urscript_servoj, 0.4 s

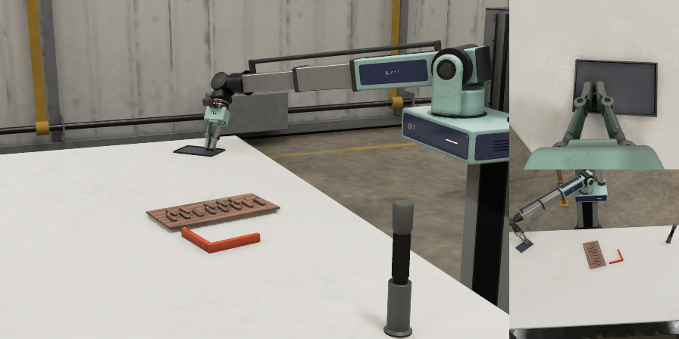R joints 56 82 195 195 33 -92 72, 600 -599 22, 37 44 -82, 76 -64 0, 6. Torso joints 600. Base. Camera 1272 1816 601, -31 -91 -26, -95 33 -1
servoj([0.9827, 1.4279, 0.195, 0.195, 0.5843, -1.6123, 1.2579])
rq_move(238)
set_torso([0.600])
set_base([0.000, 0.000, 0.0000])

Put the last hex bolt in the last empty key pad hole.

rq_move(199)
